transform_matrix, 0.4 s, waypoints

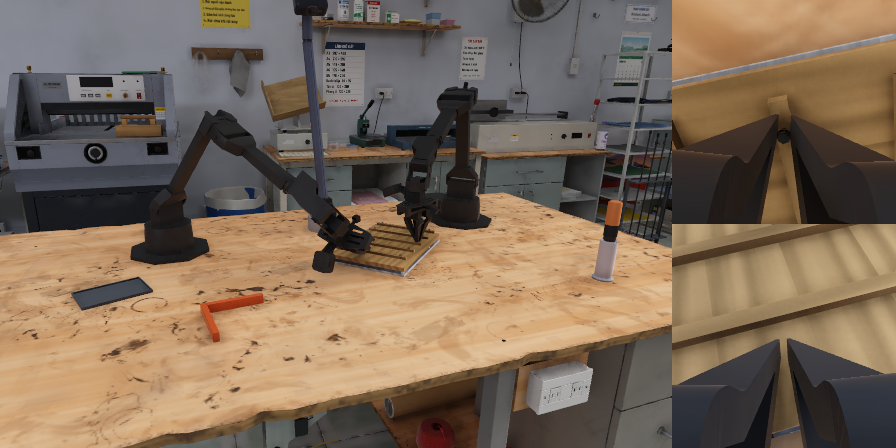R 330 -4 796, -37 65 -67, 87 49 0, 4. L 292 176 804, 0 0 -100, 46 -89 0, 6. Camera 1417 -471 1230, -90 33 -29, 34 94 1
right matrix: -0.331 0.870 -0.367 0.330 0.582 0.494 0.646 -0.004 0.743 0.001 -0.669 0.796; gripper: 0.004
left matrix: 0.887 0.461 0.002 0.292 0.461 -0.887 0.003 0.176 0.003 -0.002 -1.000 0.804; gripper: 0.006

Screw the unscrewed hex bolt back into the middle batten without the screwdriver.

right matrix: -0.331 0.870 -0.366 0.330 0.582 0.494 0.646 -0.004 0.743 0.001 -0.669 0.796
left matrix: 0.947 -0.320 0.003 0.292 -0.320 -0.947 -0.001 0.175 0.003 0.000 -1.000 0.804; gripper: 0.028
